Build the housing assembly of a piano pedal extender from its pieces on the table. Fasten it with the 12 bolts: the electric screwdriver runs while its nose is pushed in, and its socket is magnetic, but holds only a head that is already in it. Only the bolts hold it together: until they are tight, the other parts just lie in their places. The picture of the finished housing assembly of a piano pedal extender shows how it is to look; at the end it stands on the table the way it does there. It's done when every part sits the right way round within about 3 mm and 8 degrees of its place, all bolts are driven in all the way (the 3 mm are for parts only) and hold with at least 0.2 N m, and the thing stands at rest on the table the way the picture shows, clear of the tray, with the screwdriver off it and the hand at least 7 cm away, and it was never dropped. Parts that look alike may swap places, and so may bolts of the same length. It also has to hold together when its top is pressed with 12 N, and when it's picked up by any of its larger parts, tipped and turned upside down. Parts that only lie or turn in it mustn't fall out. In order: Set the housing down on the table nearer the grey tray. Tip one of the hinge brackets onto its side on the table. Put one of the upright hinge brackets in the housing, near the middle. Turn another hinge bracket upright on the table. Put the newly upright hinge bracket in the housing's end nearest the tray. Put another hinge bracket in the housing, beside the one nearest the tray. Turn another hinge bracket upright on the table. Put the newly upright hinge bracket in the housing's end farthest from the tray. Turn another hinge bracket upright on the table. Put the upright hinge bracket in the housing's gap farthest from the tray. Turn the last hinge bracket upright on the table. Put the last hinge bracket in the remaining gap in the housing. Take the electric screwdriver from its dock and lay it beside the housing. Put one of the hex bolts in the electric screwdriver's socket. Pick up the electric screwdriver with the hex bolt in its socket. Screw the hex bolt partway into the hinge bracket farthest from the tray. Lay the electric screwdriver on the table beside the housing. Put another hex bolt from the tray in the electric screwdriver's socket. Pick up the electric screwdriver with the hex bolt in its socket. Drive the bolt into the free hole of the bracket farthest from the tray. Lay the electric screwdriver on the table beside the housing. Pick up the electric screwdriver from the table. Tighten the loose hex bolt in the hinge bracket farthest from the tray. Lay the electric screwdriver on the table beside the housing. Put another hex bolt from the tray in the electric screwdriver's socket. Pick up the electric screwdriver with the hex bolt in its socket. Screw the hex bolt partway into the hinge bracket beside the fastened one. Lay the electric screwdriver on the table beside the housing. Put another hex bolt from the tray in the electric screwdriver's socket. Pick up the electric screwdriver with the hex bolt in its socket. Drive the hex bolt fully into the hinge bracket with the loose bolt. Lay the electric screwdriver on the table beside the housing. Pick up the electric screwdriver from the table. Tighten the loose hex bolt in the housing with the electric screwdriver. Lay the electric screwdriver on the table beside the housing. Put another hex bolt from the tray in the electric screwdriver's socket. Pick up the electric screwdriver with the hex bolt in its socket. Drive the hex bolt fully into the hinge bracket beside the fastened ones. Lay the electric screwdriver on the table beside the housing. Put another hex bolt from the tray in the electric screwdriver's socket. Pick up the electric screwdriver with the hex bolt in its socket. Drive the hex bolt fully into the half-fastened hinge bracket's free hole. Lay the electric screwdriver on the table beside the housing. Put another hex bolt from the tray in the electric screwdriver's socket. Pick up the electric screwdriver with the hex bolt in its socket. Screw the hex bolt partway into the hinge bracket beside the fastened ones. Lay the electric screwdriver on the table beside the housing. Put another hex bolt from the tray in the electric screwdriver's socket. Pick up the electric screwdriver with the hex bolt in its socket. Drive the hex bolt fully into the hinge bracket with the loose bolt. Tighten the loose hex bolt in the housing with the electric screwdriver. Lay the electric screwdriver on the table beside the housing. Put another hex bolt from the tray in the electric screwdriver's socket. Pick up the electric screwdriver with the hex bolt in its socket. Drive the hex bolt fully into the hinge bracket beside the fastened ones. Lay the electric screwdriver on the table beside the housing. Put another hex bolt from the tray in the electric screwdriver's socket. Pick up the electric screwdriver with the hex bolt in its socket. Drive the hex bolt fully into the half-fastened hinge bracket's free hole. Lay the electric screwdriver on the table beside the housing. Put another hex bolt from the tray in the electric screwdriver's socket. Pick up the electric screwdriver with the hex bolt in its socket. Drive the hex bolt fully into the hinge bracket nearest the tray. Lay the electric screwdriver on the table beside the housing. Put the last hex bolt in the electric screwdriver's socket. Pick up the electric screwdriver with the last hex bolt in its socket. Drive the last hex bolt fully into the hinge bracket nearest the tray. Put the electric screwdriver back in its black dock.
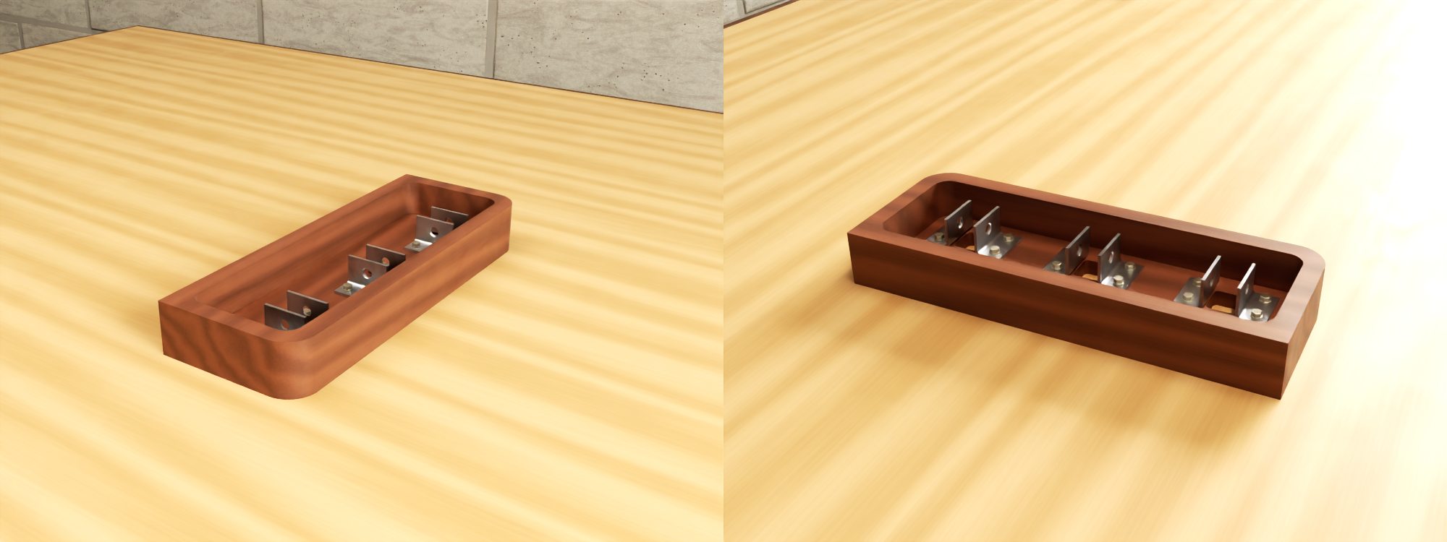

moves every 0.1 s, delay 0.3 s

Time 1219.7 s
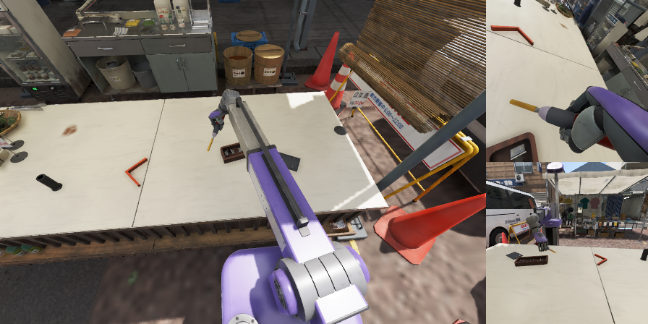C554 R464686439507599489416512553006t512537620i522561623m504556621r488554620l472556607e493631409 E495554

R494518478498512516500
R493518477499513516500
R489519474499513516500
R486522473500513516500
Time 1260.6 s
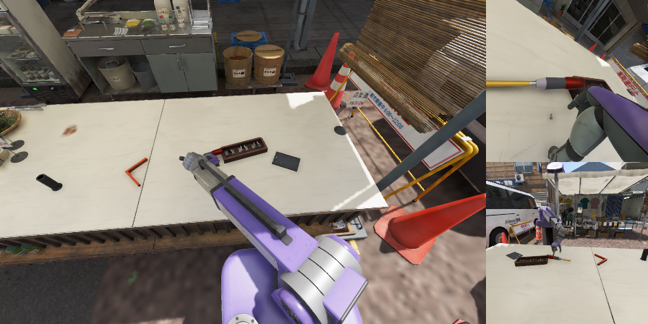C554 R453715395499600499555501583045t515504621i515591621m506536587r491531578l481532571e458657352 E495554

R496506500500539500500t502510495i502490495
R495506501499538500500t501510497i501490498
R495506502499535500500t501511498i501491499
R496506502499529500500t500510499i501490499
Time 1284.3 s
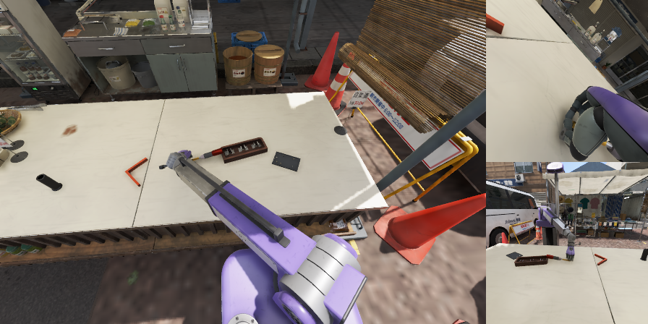C554 R415725410507599509482493598000t518543603i520554603m507533575r492530567l483531560e437669362 E495554

R502499501500497501500
R502499501500495500500
R501499500501493500500
R501499499502492500500
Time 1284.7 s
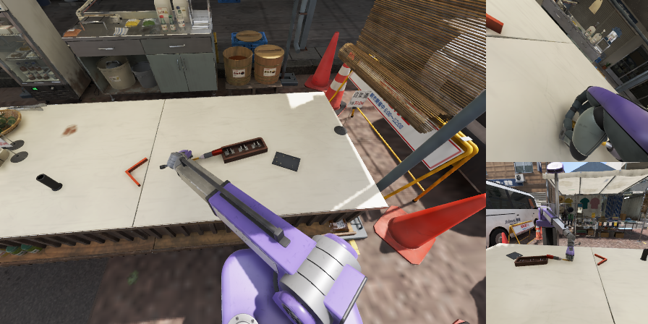C554 R415725410506599509482492598000t518543603i520554602m507533575r492530567l483531560e438669362 E495554

R502499499503493499500
R502499499503496499500
R502499499503498498500
R501500499502500497500
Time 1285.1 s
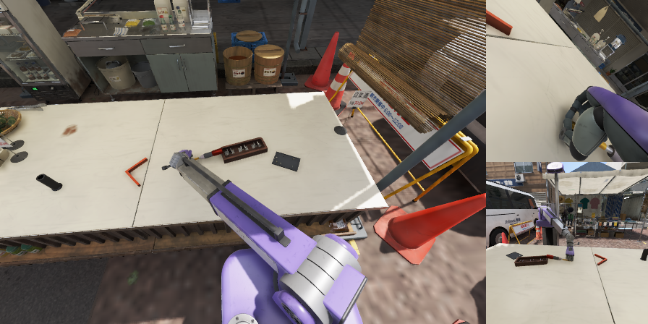C554 R415725410505599511473491596000t518543603i520554602m507533575r492530567l483531560e440669362 E495554

R501500499500501495500
R501500500495502493500
R501499500490503492500
R501499501486504492500
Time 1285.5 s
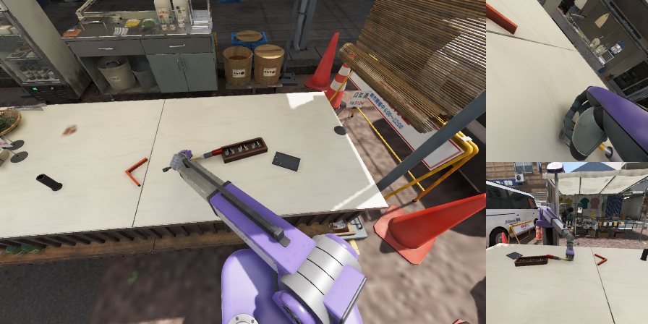C554 R416725411509599514470489595000t518543603i520554602m507533575r492530567l483531560e440670361 E495554

R501499501485504493500
R501499501485504494500
R501499501485503495500
R501499501485503496500
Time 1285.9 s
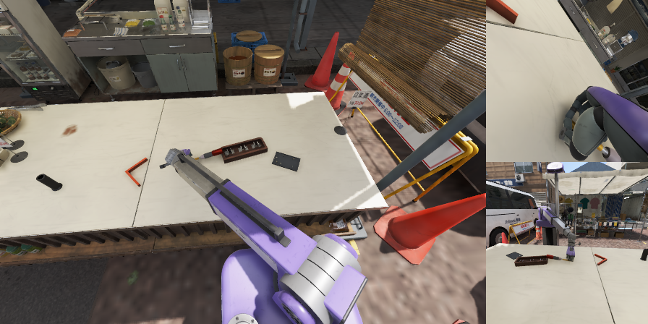C554 R416725410519598501474504596000t518543603i520554602m507533575r492530567l483531560e435667365 E495554

R501499501485504496500
R501499501487504496500
R501499500489503497500
R501499500492501498500
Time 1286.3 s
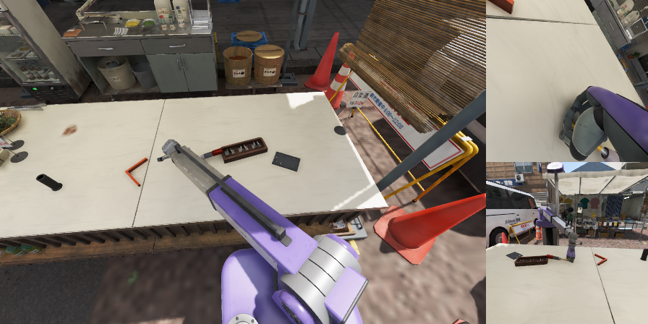C554 R416725410524595480479525594000t518543603i520554602m507533575r492530567l483531560e431663375 E495554

R501499500498500501500t500501499i500499499r500500499
R501499499507499506500t500501500i500499500r500500499l500500501
R502499498513499510500t500499500i500501500r499500500l499500500
R501498497512499511500r499500500l501500500
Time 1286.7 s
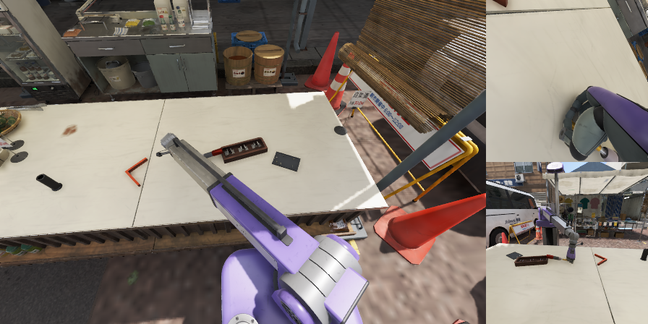C554 R416725410527591467483538591000t518543603i520554602m507533575r492530567l483531560e428662383 E495554

R501498498510499510500t500498500i500502500r501500500l501500500
R500499499508499509500t500498500r501500500l501500500
R501499499509499509500t500495500i499505501m500501503r500500503l500500502
R501499498511498510500t500495501i499505502
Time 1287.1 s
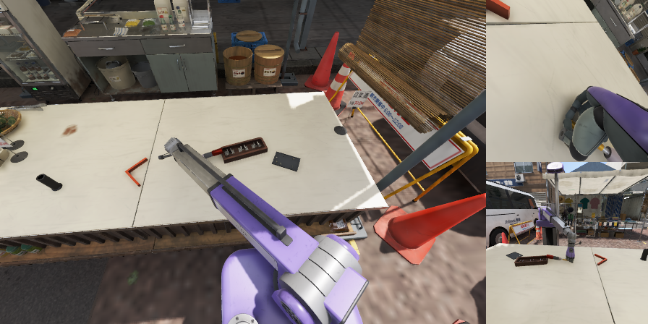C554 R416725410517597480478524595000t518542603i520555602m507533575r491530567l482531559e433662377 E495554

R502499497512497509500m500500507l500500506
Rm500501507r500501503l500500504
R501499499504499502500t500499500r500501503
Rr500501503l500501502
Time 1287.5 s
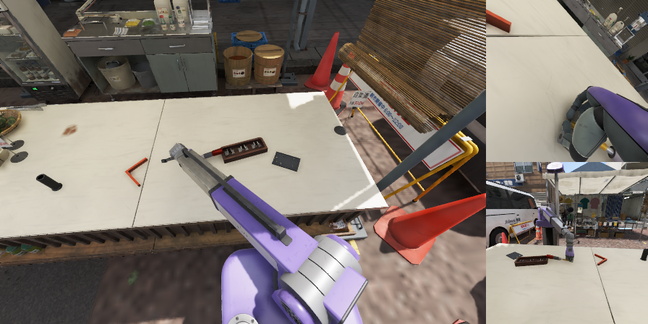C554 R416725410505600493474508596000t518537604i519559603m507534577r492530570l482531561e439665371 E495554

Rm499501502r500501503l500501502
Rl500501502
Rr500500502l500501504
hold
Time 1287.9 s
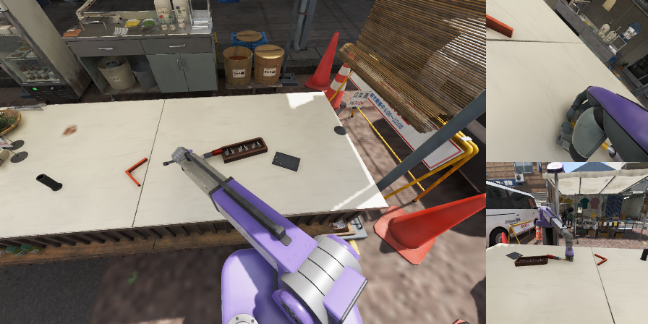C554 R416725410502600498473502596000t518536604i519560604m507535584r492531574l482531565e442666367 E495554

hold
Ri500501500
Ri499501500
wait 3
R500497499
R500495499i500500501
R501490499500500501500m500500501
R504484499501500502500t500499500m500501501r500500501l500500501
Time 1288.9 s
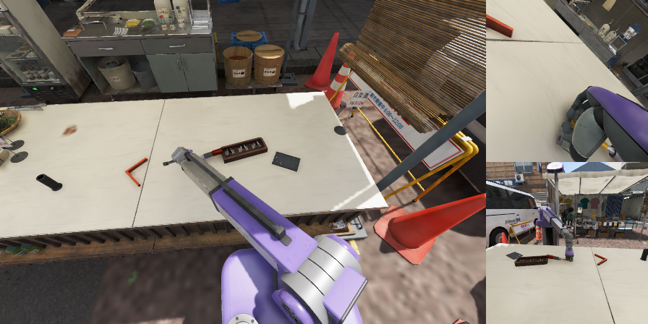C554 R416725410502600498473502596000t518536604i519561604m506535585r492531577l482532569e442666367 E495554

R509479500501500502500m500501501
R514475501i500500499m500501501
R521474502l500500501
R526475501m500500501l500500501
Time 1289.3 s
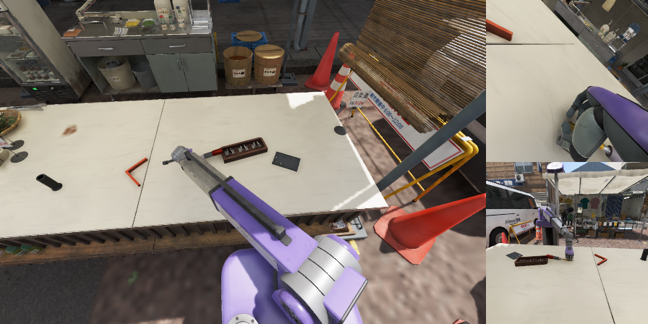C554 R416722410501600498473502596000t518536604i519561605m506536585r492531577l482532569e443664366 E495554

R526480501
R521486502
R513492502
hold
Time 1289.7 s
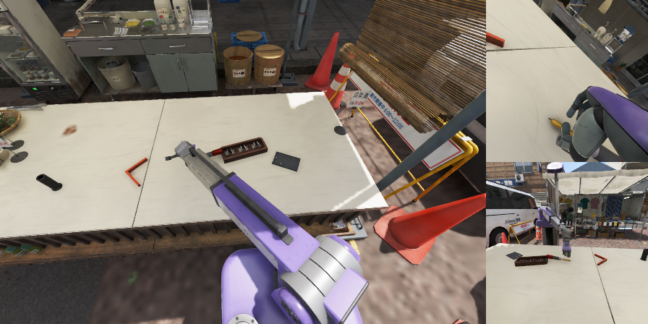C554 R423713410500600499473501596000t518535604i519561604m506536586r492531578l482532570e449656366 E495554

hold
hold
R501499499
hold
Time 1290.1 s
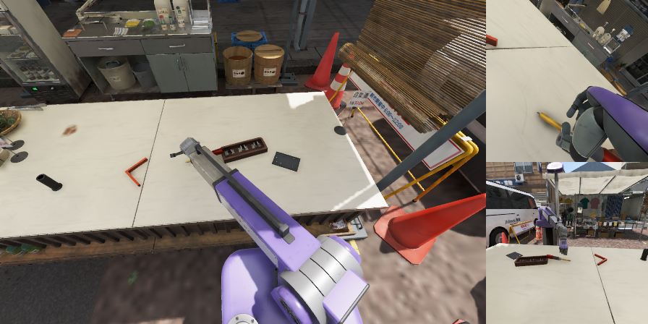C554 R428709411500600499473501596000t518535604i519561604m506536587r492531578l482532570e454653366 E495554

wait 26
Ri500500501
Rt500495506i499506508m500503504r499501502
Rt500484513i498520515m499513521r498507519l499503509
Rt499467518i501534515m498540535r496527538l496516527
Rt499465513i500535507m498560531r496561540l491545534
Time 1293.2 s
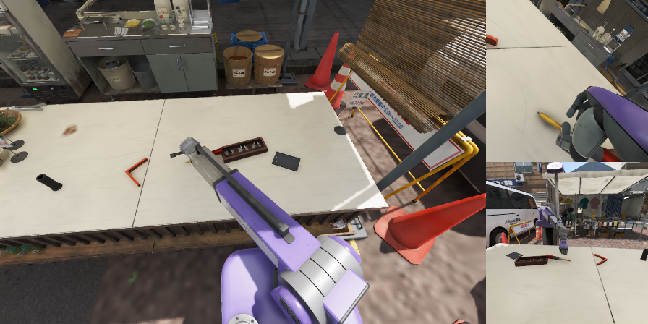C554 R428710411500600499473501596000t518535604i519561605m506536587r492531578l482532570e454653366 E495554

Rt500474506i503523500m499555516r498562525l491561521
Rt499483500i503511498r500543507l491553504
Rt498492499m500514499r501520497l498529494
Rr500511497l500512495
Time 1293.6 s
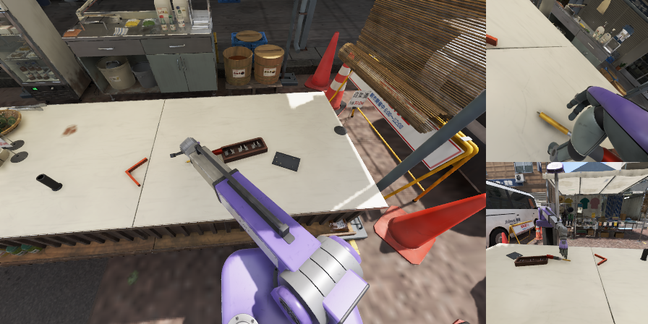C554 R428710411500600499473501596074t517501623i518597621m504582623r487570621l476558603e454653366 E495554

hold
hold
hold
R504498501500499502500t500503500i500497501m500497500r500497500l500498501
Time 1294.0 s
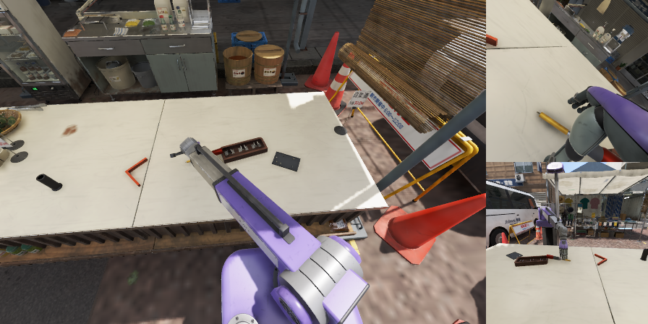C554 R428710411500600499473501596093t515490622i521604619m504605623r488603620l471600599e454653366 E495554

R512495503501498506500t500507500i500494502m500494500r500493500l501496502
R520492506502496511500t500510500i500492503m500491500r500491500l501493503
R523491506503494515500t500511500i500490503m500490500r500490499l500494503
R523493506503494517500t500511500i500490502m500489500r500489500l500495502
R522496506503494517500t500511500i500489502m500489500r500489500l500496502
